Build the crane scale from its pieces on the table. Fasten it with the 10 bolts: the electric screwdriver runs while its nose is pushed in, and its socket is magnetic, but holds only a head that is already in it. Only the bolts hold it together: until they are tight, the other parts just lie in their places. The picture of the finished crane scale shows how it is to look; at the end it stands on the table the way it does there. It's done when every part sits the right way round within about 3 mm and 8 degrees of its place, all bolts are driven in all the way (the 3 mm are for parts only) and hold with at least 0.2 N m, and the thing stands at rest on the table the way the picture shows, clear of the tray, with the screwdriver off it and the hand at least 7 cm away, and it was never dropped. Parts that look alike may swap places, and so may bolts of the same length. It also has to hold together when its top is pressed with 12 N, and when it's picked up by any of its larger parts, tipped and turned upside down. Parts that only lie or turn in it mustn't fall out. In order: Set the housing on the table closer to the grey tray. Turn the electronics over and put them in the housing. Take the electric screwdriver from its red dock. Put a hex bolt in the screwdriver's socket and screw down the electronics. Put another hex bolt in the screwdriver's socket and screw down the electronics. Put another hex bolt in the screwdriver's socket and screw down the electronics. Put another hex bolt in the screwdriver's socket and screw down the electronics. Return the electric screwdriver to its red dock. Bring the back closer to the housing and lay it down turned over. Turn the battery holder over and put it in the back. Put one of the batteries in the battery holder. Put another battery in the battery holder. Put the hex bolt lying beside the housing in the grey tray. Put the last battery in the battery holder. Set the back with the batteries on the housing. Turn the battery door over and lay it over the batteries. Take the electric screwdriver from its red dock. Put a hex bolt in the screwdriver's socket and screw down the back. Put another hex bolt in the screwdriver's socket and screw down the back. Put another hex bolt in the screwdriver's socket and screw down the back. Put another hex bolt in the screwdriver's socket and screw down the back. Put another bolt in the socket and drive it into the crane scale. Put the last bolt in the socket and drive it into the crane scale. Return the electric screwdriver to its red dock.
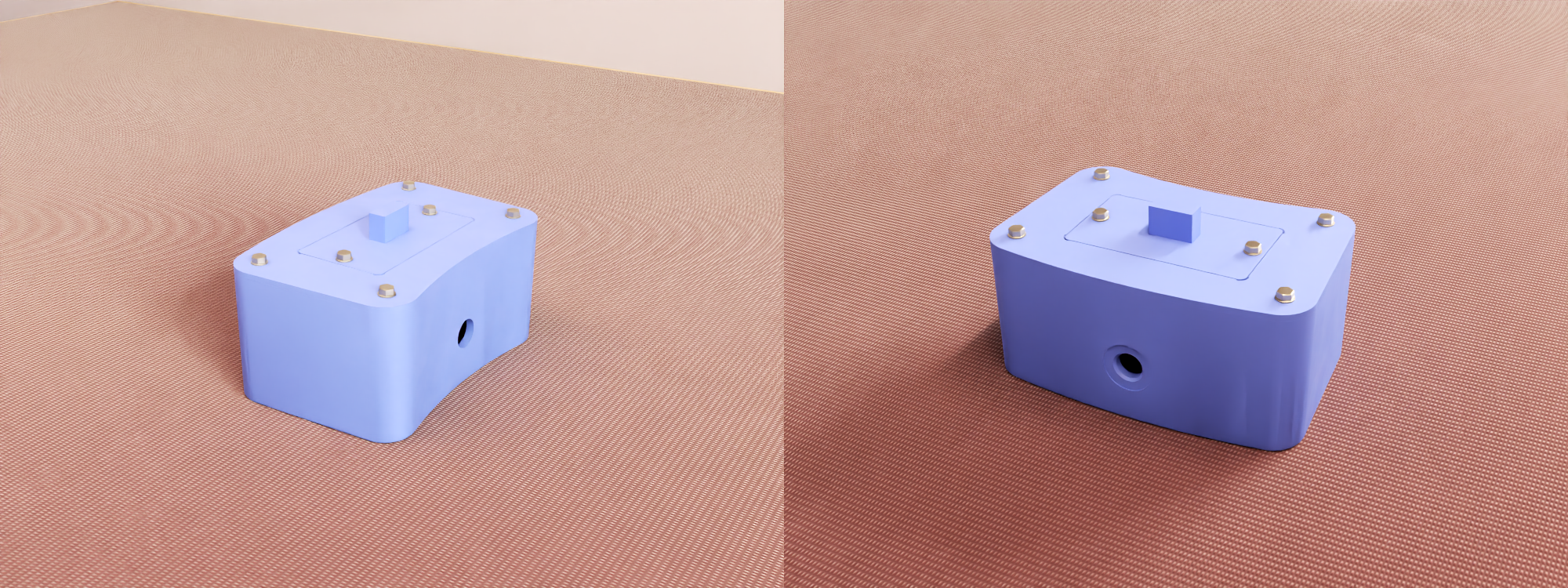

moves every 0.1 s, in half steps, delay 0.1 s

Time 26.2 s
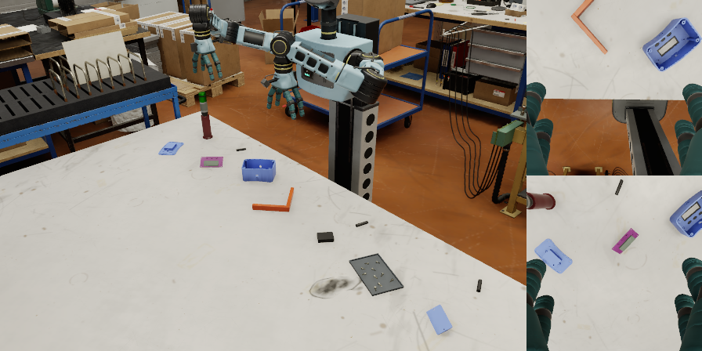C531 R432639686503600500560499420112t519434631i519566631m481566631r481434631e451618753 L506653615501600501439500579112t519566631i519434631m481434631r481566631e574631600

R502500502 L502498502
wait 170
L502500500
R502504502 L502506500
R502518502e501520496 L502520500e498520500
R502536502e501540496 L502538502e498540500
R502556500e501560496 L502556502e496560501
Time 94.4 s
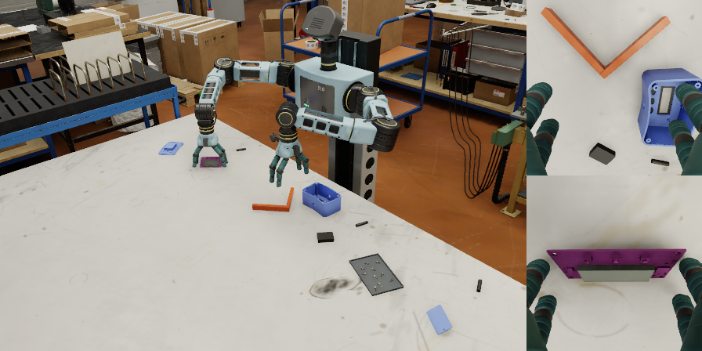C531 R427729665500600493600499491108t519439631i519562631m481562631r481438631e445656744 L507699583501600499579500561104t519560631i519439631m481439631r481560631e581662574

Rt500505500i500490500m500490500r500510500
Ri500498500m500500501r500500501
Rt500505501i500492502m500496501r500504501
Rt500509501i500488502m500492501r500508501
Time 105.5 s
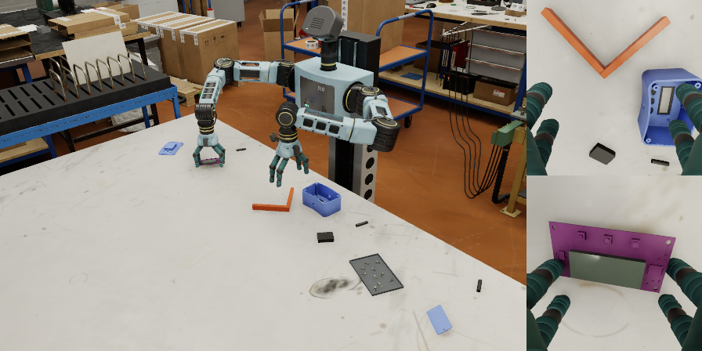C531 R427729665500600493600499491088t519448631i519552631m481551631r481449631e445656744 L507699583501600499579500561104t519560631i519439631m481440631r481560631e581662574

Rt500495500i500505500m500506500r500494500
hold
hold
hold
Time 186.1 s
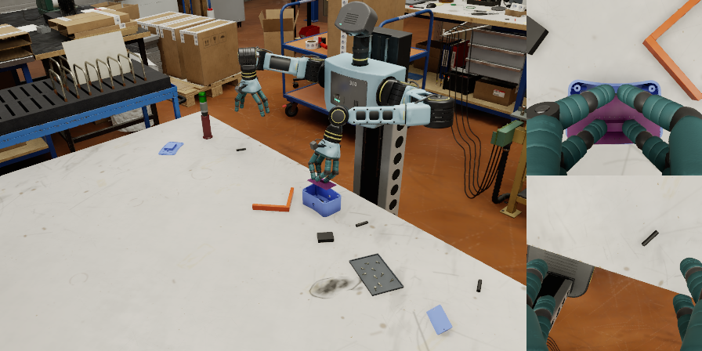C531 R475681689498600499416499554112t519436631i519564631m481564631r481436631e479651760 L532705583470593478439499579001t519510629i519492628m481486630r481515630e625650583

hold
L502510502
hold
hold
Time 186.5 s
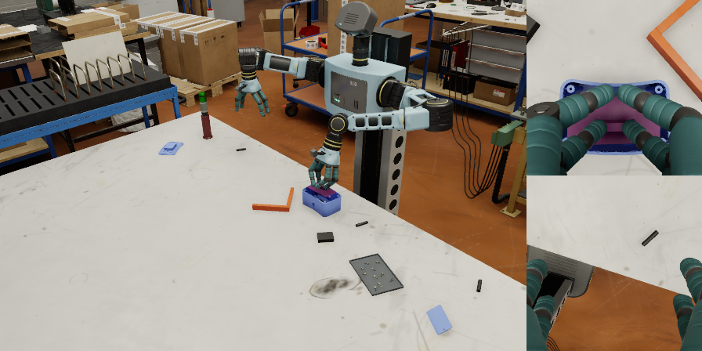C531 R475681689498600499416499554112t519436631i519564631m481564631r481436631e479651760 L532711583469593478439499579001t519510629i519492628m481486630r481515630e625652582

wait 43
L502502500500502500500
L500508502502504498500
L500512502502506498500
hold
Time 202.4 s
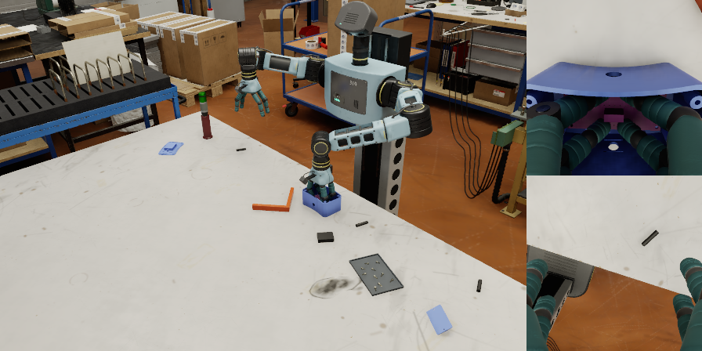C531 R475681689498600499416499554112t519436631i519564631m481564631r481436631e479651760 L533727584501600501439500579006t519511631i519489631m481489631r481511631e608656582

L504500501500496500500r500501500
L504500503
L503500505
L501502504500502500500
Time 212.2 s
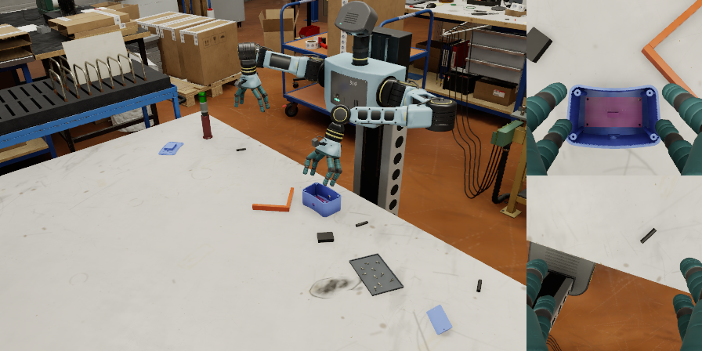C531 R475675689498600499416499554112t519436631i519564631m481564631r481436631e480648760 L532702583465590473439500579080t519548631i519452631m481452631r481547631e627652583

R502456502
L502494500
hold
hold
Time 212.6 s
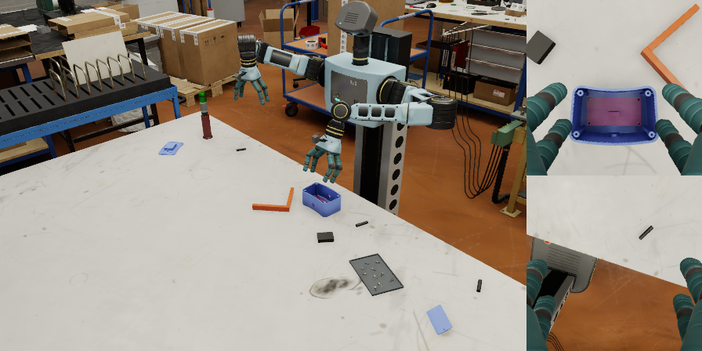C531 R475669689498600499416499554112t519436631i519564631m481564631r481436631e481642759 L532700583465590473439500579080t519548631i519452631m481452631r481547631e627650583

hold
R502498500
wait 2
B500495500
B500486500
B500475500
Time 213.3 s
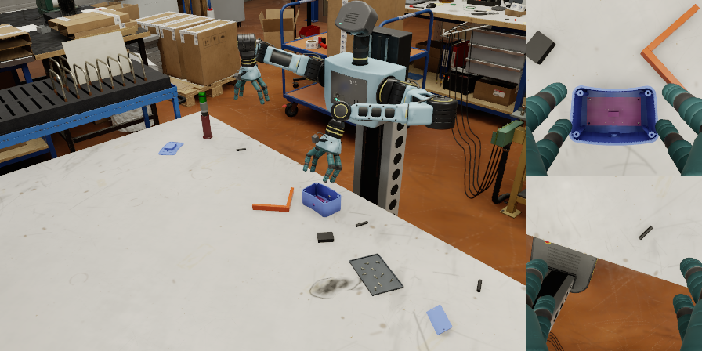C531 R475668689498600499416499554112t519436631i519564631m481564631r481436631e481642759 L532700583465590473439500579080t519548631i519452631m481452631r481547631e627650583

B500464500
B500455500
B500448500
B500442500
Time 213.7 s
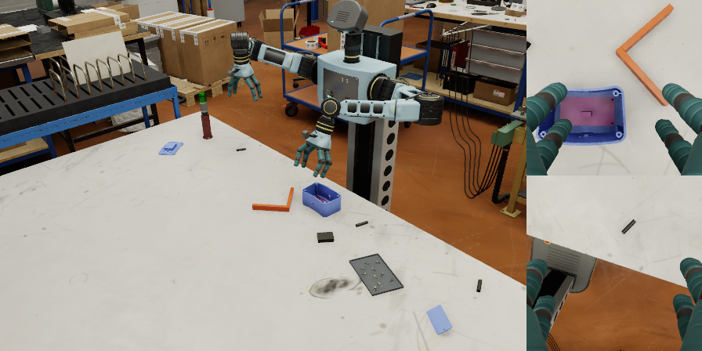C531 R466668701498600499416499554112t519436631i519564631m481564631r481436631e472642771 L523700594465590473439500579080t519548631i519452631m481452631r481547631e618650595

B500436500
B500433500
B500431500
B500431500
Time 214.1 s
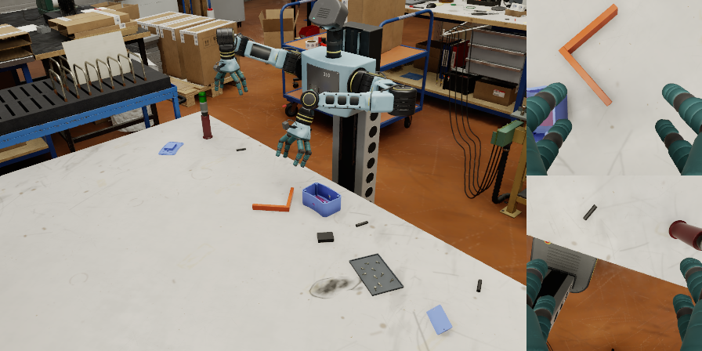C531 R450668721498600499416499554112t519436631i519564631m481564631r481436631e456642792 L507700615465590473439500579080t519548631i519452631m481452631r481547631e602650615

B500432500
B500436499
B500441499
B501447500
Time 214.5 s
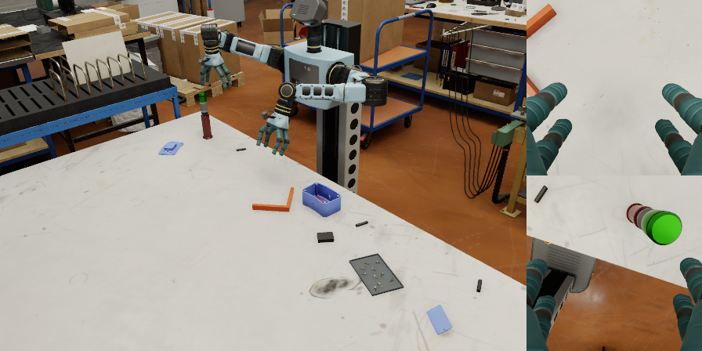C531 R434669742498600499416499554112t519436631i519564631m481564631r481436631e439642814 L491699636465590473439500579080t519548631i519452631m481452631r481547631e584650638

B501454500
B500463500
B500473500
B500484500
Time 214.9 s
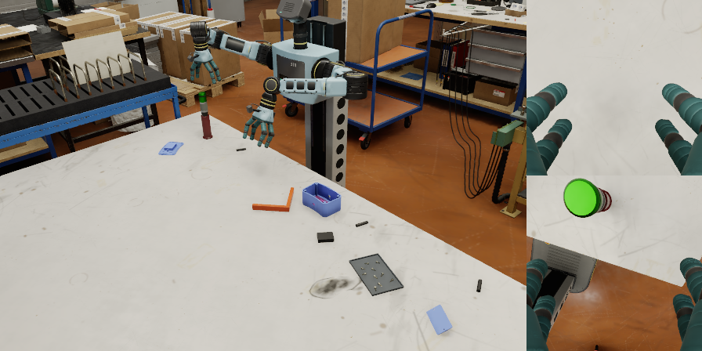C531 R419669761499600499416500554112t519436631i519564631m481564631r481436631e426642830 L476699654465590473439500579080t519548631i519452631m481452631r481547631e572650654

hold
hold
hold
hold
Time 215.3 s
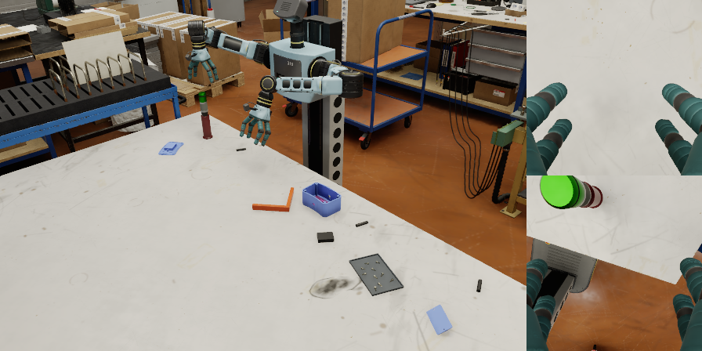C531 R417668763498600499416499554112t519436631i519564631m481564631r481436631e424642833 L474700657465590473439500579080t519548631i519452631m481452631r481547631e570650657

hold
hold
hold
hold
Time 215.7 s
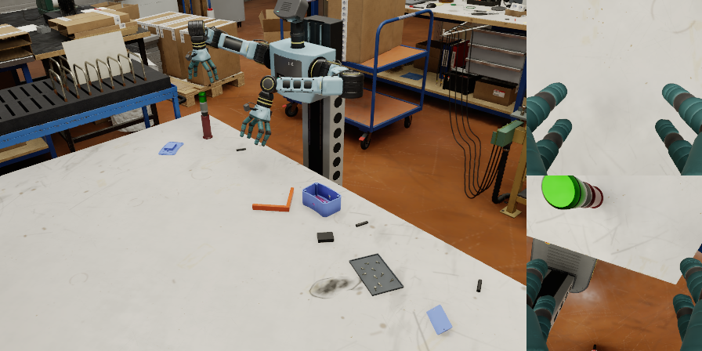C531 R417669764498600499416499554112t519436631i519564631m481564631r481436631e424642833 L474699657465590473439500579080t519548631i519452631m481452631r481547631e570650657

hold
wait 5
Rt500503500i500497500m500497500r500504500
R496496487498502502500t500509500i500493500m500493500r500507501
R492494470495504505500t500504501i500494502m500494502r500507502e501482482
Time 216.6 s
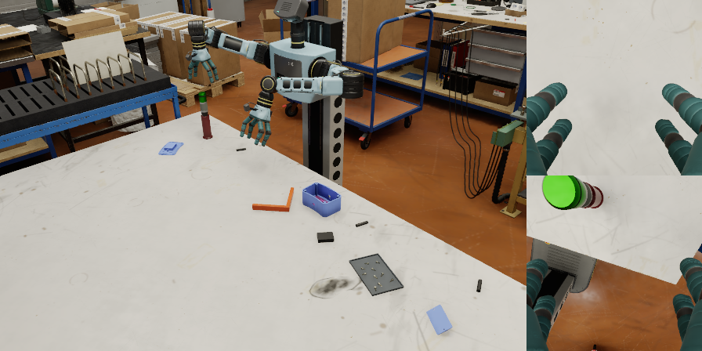C531 R417668763498600499416499554111t519436631i519563631m481563631r481436631e424642833 L474700657465590473439500579080t519548631i519452631m481452631r481547631e570650657

R487492442490508508500t500505501i500491502m500491502r500510502
R485492422486512511500t500504501i500491502m500491502r500510502
R480494404481514515500r500508501
R474496393479516516500e500482435
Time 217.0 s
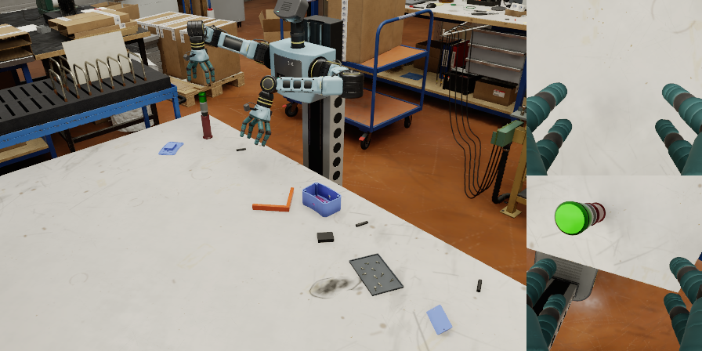C531 R415668756495600495418499557095t519444632i519554633m481554633r481447633e424639829 L474699657465590473439500579080t519548631i519452631m481452631r481547631e569650657

R472496391479516516500t500502500i500497500m500497500r500503500
R474494391479516516500t500502500
R481492407481514515500t500502500m500498500r500502500
R490492427486510511500t500502499i500498499m500498499r500502499
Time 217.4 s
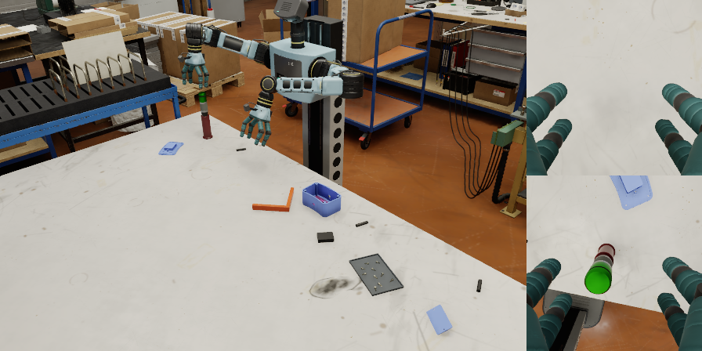C531 R411667738486598486423499564087t519447633i519549634m481549634r481451633e424636817 L474700657465590473439500579080t519548631i519452631m481452631r481547631e569650657

R497494455490506508500i500498499m500498499r500502499
R498496477t500502499i500497499m500497499r500502499
Rt500498499i500506498m500506498r500494498
Ri500506498
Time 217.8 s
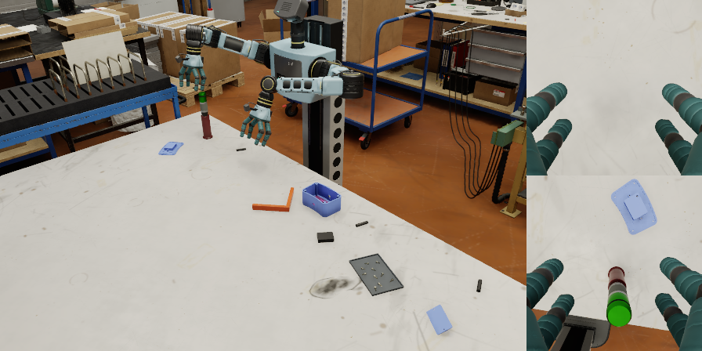C531 R409666728481596481426499567082t519449632i519547633m481547633r481454632e425635811 L474700657465590473439500579080t519548631i519452631m481452631r481547631e570650657

Rr500494499
hold
hold
hold
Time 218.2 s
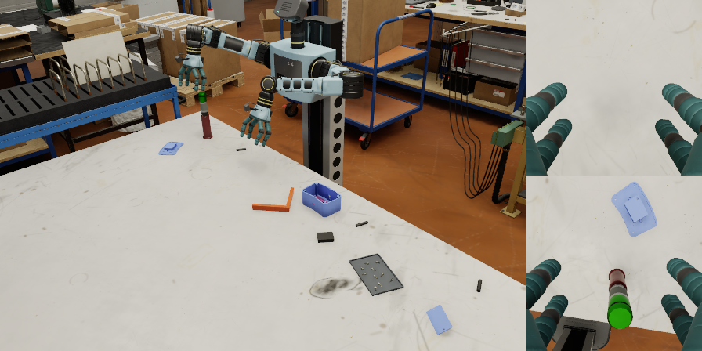C531 R409666728480596480426499568090t519447631i519553631m481553631r481447631e425635811 L474700657465590473439500579080t519548631i519452631m481452631r481547631e570650657

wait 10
R503500505t500503500i500497500m500497500r500503500
R509504516505500495500t500504501i500494501m500494501r500505501
R520512532511500488500t500506501i500491501m500492501r500508501
R533526551521500478500t500506501i500490501m500491501r500509501
R540540565528500471500t500504500i500494500m500494500r500506500
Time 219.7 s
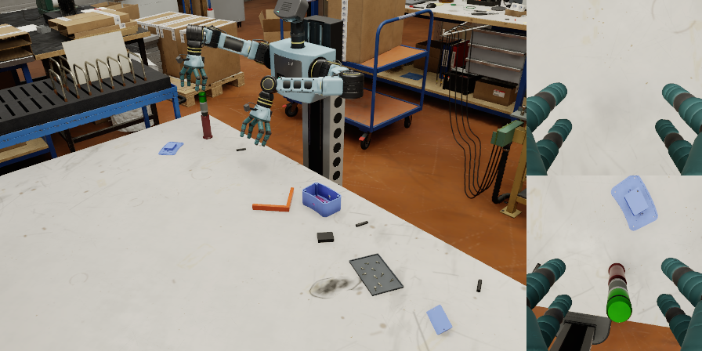C531 R411667731484597483426499568079t519452632i519546632m481547632r481453632e425636812 L474700657465590473439500579080t519548631i519452631m481452631r481547631e570650657

R538558558527500475500t500504500i500494500m500494500r500506500
R528570542520500481500t500505499i500494499m500494499r500506499
R518580522t500506499i500494499m500494499r500507499
R508584510t500506499i500493499m500493499r500507499
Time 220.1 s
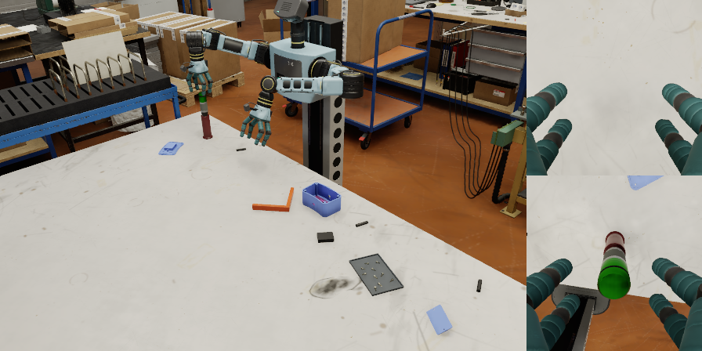C531 R417676739496600496426500568065t519458631i519539631m481540632r481460632e423639814 L474700657465590473439500579080t519548631i519452631m481452631r481547631e570650657

R503586505t500498500i500505500m500504500r500496500e492528509
R501584504r500494500
R501578504m500506500
R501566504
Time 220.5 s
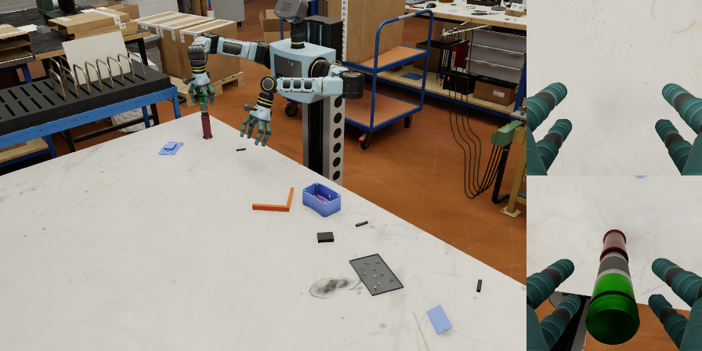C531 R417690740497600497426500568067t519458631i519541631m481541631r481459631e422644816 L474700657465590473439500579080t519548631i519452631m481452631r481547631e570651657

R501546504
hold
hold
hold
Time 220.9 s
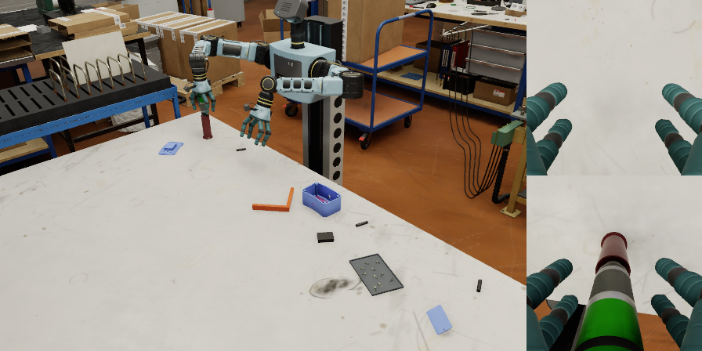C531 R417698740497600497426500568070t519457631i519543631m481543631r481458631e421647817 L474700657465590473439500579080t519548631i519452631m481452631r481547631e570651657

R502500502
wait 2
R502500500
R502502498
R503506496
R502506498
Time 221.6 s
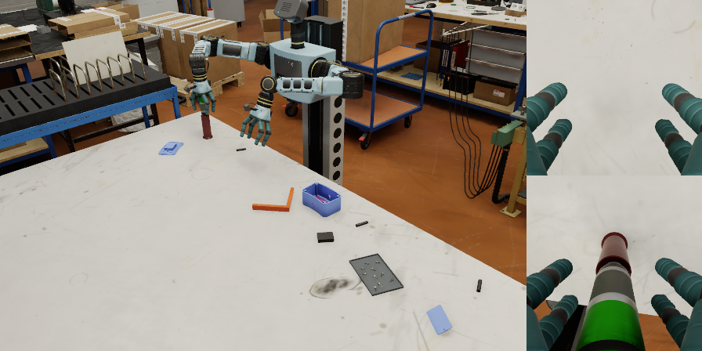C531 R417698740497600497426500568070t519457631i519543631m481543631r481458631e421647817 L474700657465590473439500579080t519548631i519452631m481452631r481547631e570651657

R502508498
R502506500
R502508500
R502498502
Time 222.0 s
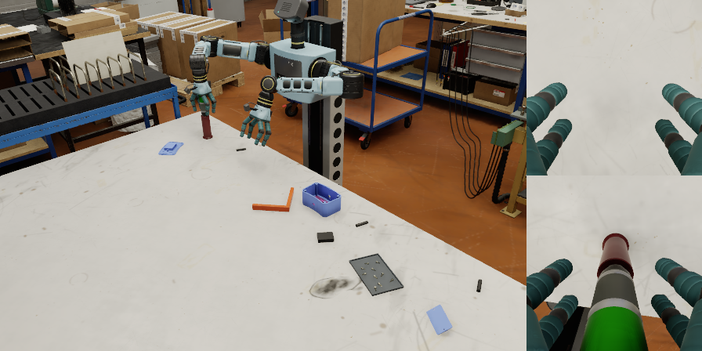C531 R417699739497600497426500568070t519457631i519543631m481543631r481458631e421648816 L474699657465590473439500579080t519548631i519452631m481452631r481547631e570651657

R500498502
hold
hold
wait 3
R502500500t500508500i500492500m500492500r500508500
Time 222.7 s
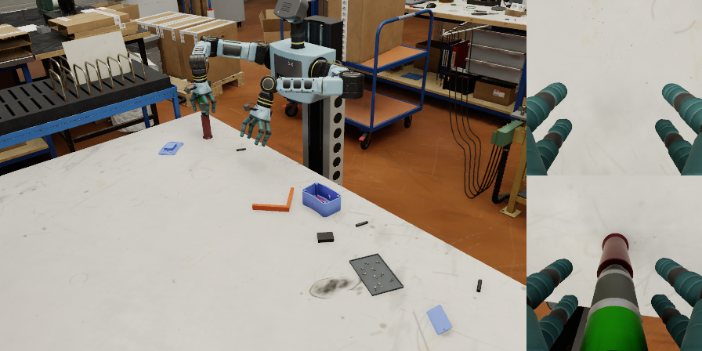C531 R417699740497600497426500568070t519457631i519543631m481543631r481458631e421648816 L474700657465590473439500579080t519548631i519452631m481452631r481547631e570651657

Rt500512500i500488500m500488500r500512500
Rt500512500i500488500m500488500r500512500
Rt500512500i500488500m500488500r500512500
Rt500512500i500488500m500488500r500512500
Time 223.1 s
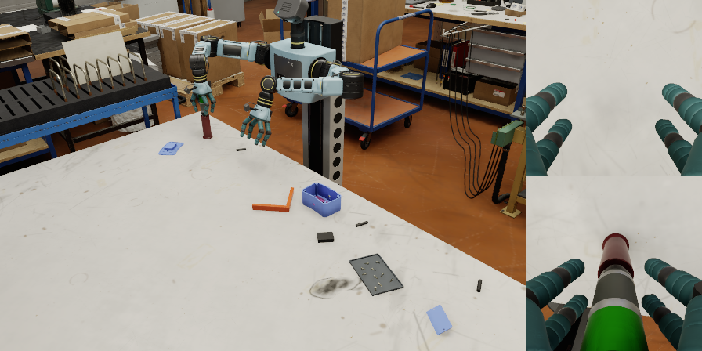C531 R417699739497600497426500568048t519469631i519532631m481532631r481468631e421648816 L474700657465590473439500579080t519548631i519452631m481452631r481547631e570651657

Rt500512500i500488500m500488500r500512500
Rt500513500i500487500m500487500r500513500
Rt500511500i500487500m500487500r500513500
Rt500506498i500491497m500492497r500509497
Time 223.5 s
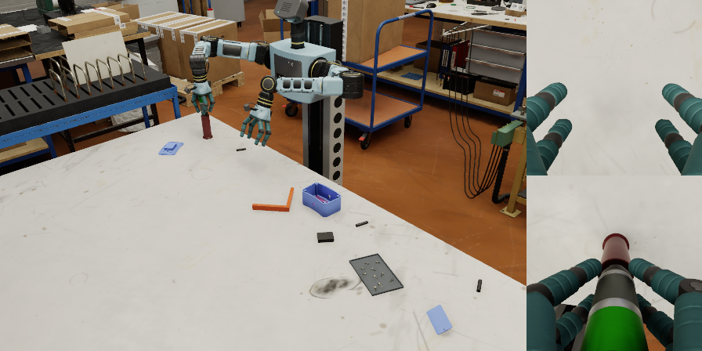C531 R417699739497600497426500568018t519484631i519518631m481519632r481482631e421648816 L474700657465590473439500579080t519548631i519452631m481452631r481547631e570651657

Rt500512494i500480490m500479490r500520490
Rt500513492i500478488m500475487r500524487
Rt500516491i500475485m500471483r500528483
Rt500520488i500468478m500463476r500536476
Rt499520488i500467476m500462474r500537474
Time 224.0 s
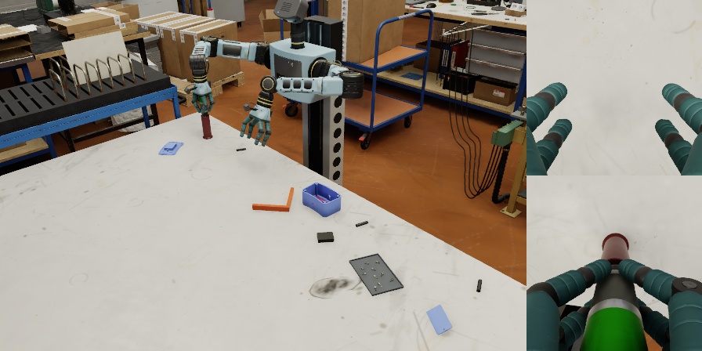C531 R417699740497600497426500568005t519490629i519511629m481515630r481486630e421648816 L474700657465590473439500579080t519548631i519452631m481452631r481547631e570651657

hold
Rt499518489i500467476
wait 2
Ri500468476
Rt498516490i500468477m500464475r500536475
hold
Ri500469478m500465476r500535476
R502488500
R504478501t499515491
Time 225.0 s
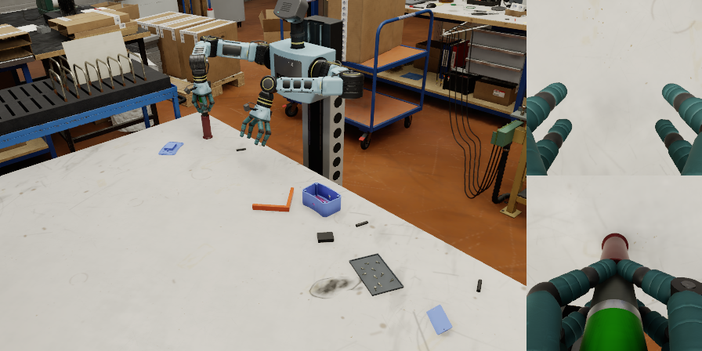C531 R417699740497600498426500568000t520495627i519510629m481513630r481487630e421648816 L474699657465590473439500579080t519548631i519452631m481452631r481547631e570651657

R504468501
R503460505
R503452505
R503440505
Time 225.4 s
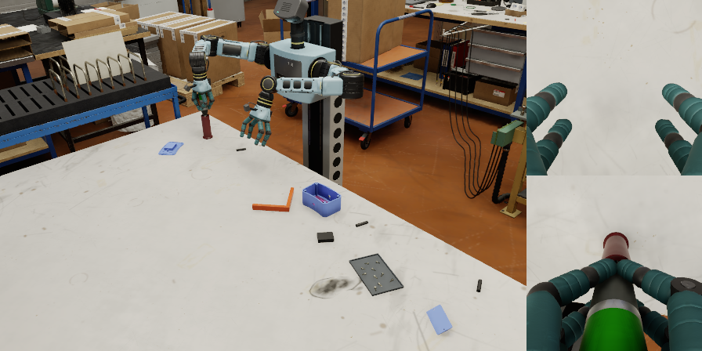C531 R418695739497600497426500568000t520495627i519509629m481513630r481487630e421646816 L474700657465590473439500579080t519548631i519452631m481452631r481547631e570651657

R502426502t498515491
R502412500m500466477
R500400500i500470479r500534477
R500396500
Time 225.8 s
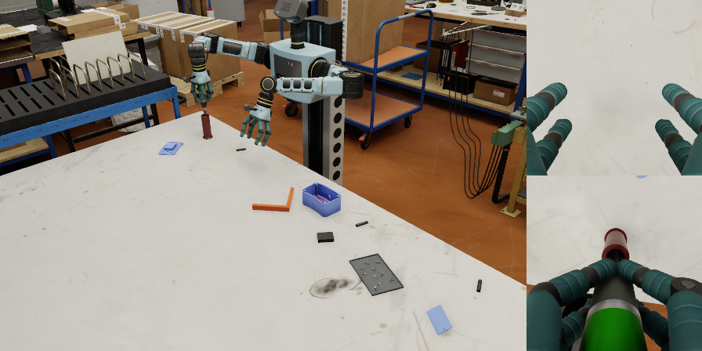C531 R418687740497600497426500567000t520495627i519509629m481513630r481487630e422643816 L474700657465590473439500579080t519548631i519452631m481452631r481547631e570651657

R502404500
R502422500
R504448501
R502470502t498514491
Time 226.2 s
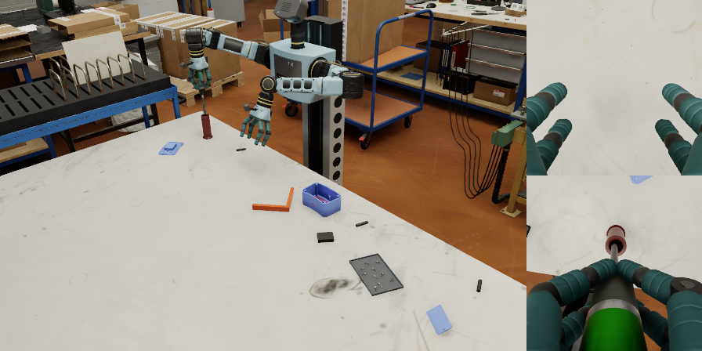C531 R417670739498600497426500567000t520495627i519509629m481513630r481487630e424637813 L474700657465590473439500579080t519548631i519452631m481452631r481547631e570651657

hold
hold
hold
hold
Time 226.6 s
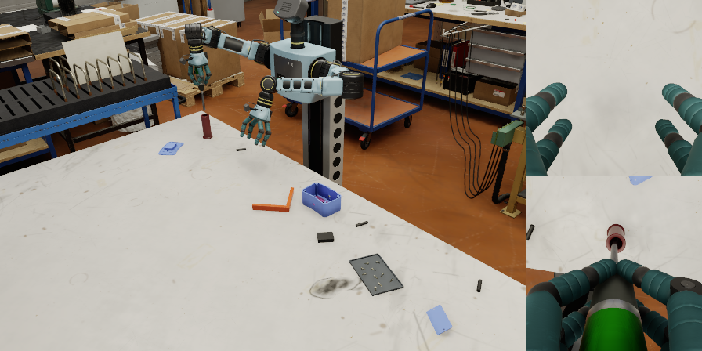C531 R417666739497600497426500568000t520495627i519509629m481513630r481487630e424636812 L474700657465590473439500579080t519548631i519452631m481452631r481547631e570651657

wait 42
R502490502e502486498 L502490502
R502474502e502472498 L502476502e498478500
R502460502e502458498 L502460502e498462500
R504454503e500454498 L502456502e498456500
R502462502 L502464502
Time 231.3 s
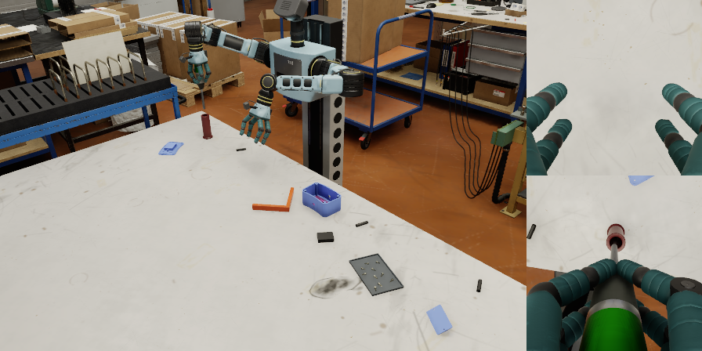C531 R417664739497600497426500568000t520495627i519509629m481513630r481487630e425633812 L474697657465590473439500579080t519548631i519452631m481452631r481547631e570648657

hold
hold
hold
hold
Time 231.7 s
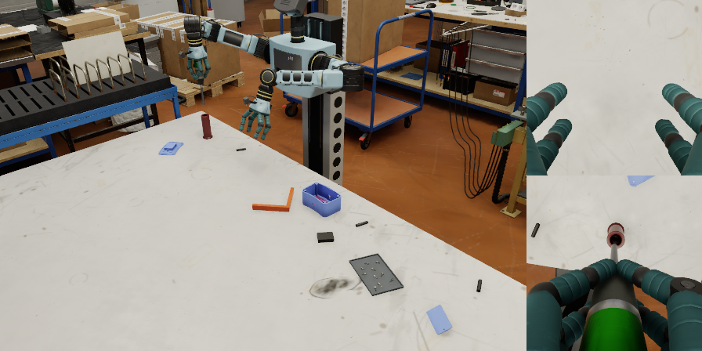C531 R417659739497600497426500568000t520495627i519509629m481513630r481487630e425628812 L474693657465590473439500579080t519548631i519452631m481452631r481547631e570644657

hold
hold
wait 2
B500502500
B501506500
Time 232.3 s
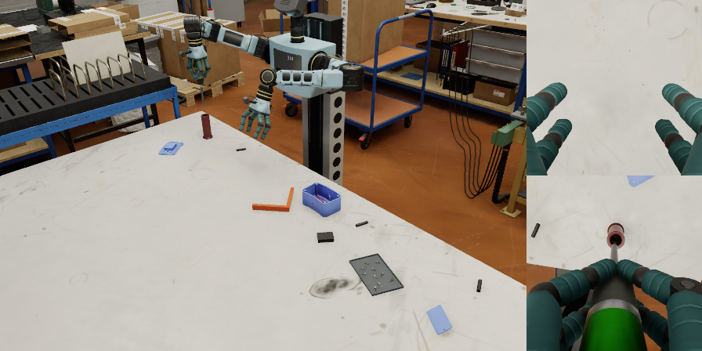C531 R417659739497600497426500568000t520495627i519509629m481513630r481487630e425628812 L474692657465590473439500579080t519548631i519452631m481452631r481547631e570644657

R504496501 B502512500
B503519500
B503525500
B504531500
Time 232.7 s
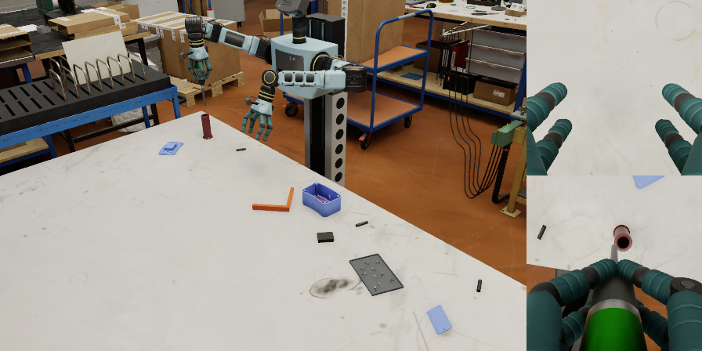C531 R419659736498600497426500568000t520495627i519509629m481513630r481487630e427628808 L476692654465590473439500579080t519548631i519452631m481452631r481547631e572644653

B505536500
B506541500
B506545500
B507550500
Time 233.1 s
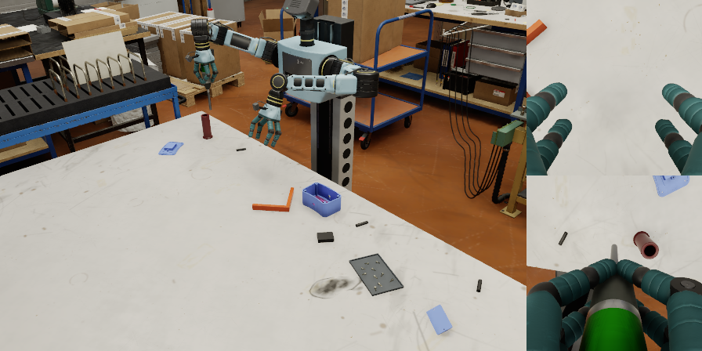C531 R428659720497600497426500568000t520495627i519509629m481513630r481487630e435628795 L485692638465590473439500579080t519548631i519452631m481452631r481547631e579644640

B507555500
B508559500
B508562500
B509564500
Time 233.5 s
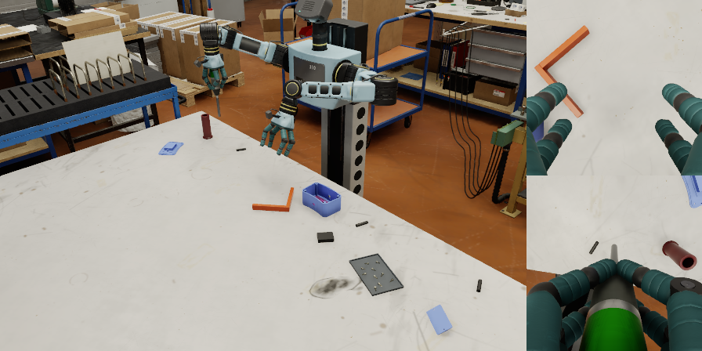C531 R440659699497600497426500568000t520495627i519509629m481513630r481487630e446628775 L497692617465590473439500579080t519548631i519452631m481452631r481547631e591644620

B509567500
B510569500
B510571500
B510572501
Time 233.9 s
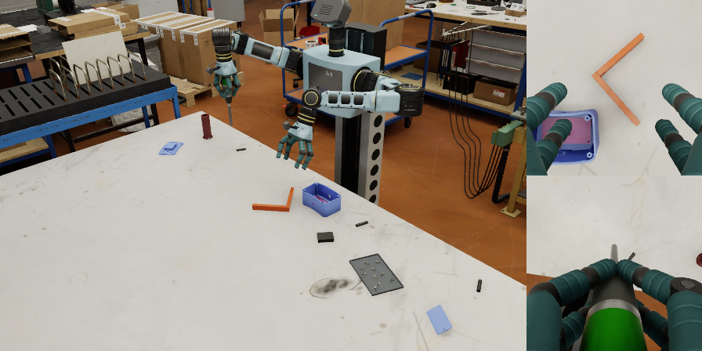C531 R455659674497600497426500568000t520495627i519509629m481513630r481487630e460628750 L511692592465590473439500579080t519548631i519452631m481452631r481547631e605644595

B509572501
B510572500
B510571500
B510570500
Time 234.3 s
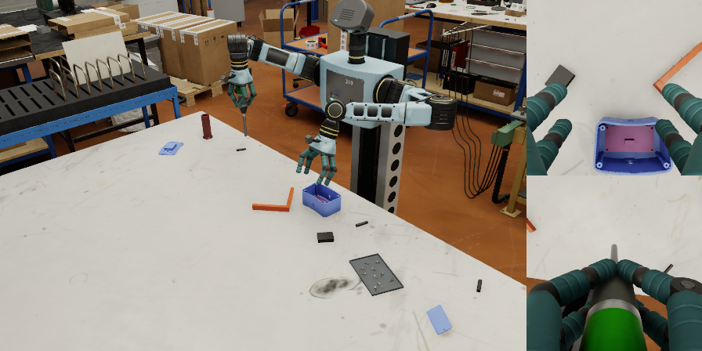C531 R470659647497600497426500567000t520495627i519509629m481513630r481487630e476628723 L527692565465589473439500579080t519548631i519452631m481452631r481547631e621644568

B509568500
B509567500
B509564500
B508561500
